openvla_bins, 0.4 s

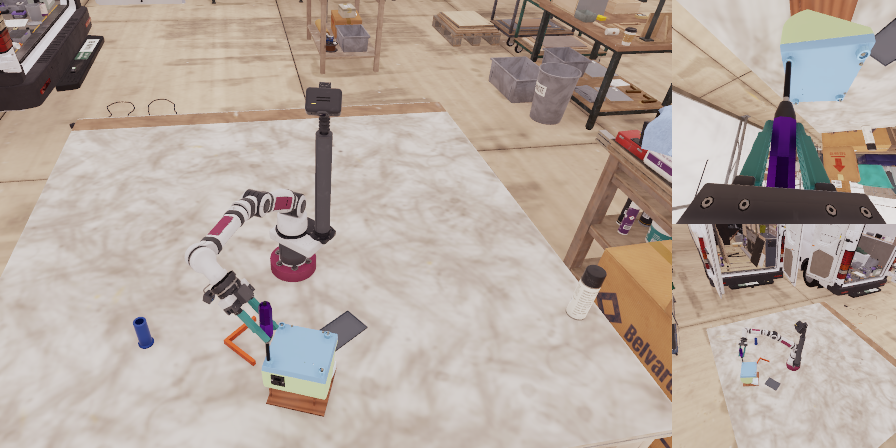R -163 261 1209, 63 75 22, 42 -56 71, 30. Camera 1292, 3 -78 -63

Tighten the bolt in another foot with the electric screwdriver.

128 122 124 126 129 127 0
